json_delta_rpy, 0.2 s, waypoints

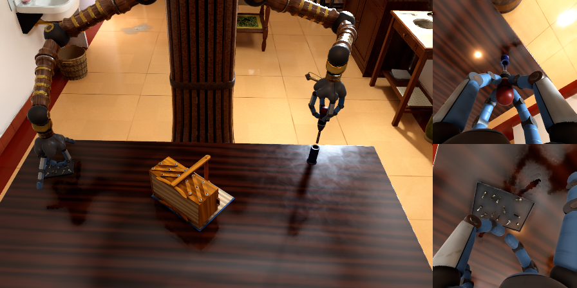R 548 -637 812, 0 0 -100, 19 98 0, 7, tips 0 -13 163, 146 0 157, 0 14 163, -146 0 158. L 456 537 1044, 0 1 -100, -100 -3 0, 28, tips 0 23 178, 23 0 178, 1 -25 178, -25 -1 178. Base. Camera 1720 48 1982, -75 2 -66, 1 100 2

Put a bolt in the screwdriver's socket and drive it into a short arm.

{"right": {"thumb": {"thumb_x": 0.0, "thumb_y": -0.2, "thumb_z": 0.1}, "index": {"index_x": 0.3, "index_y": 0.0, "index_z": -0.3}, "middle": {"middle_x": 0.0, "middle_y": 0.1, "middle_z": 0.6}, "ring": {"ring_x": -0.6, "ring_y": 0.0, "ring_z": 0.0}}, "left": {"position": {"x": -0.2, "y": -0.1, "z": 0.9}, "rotation": {"roll": 0.0, "pitch": -0.1, "yaw": -0.7}, "grip": 0.07, "thumb": {"thumb_x": -3.0, "thumb_y": -25.5, "thumb_z": -15.5}, "index": {"index_x": -33.9, "index_y": -2.1, "index_z": -22.5}, "middle": {"middle_x": -3.0, "middle_y": 43.0, "middle_z": -32.0}, "ring": {"ring_x": 42.9, "ring_y": -3.5, "ring_z": -31.0}}}
